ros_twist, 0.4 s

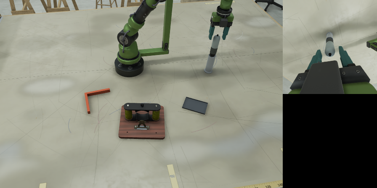R 98 450 990, 0 0 -100, -18 -98 0, 58. Camera 1078 -95 1652, -69 11 -72, 15 99 0

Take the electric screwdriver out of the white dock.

twist: {linear: {x: 0.000, y: -0.002, z: -0.107}, angular: {x: 0.00, y: 0.00, z: 0.00}}
gripper: {position: 0.058}
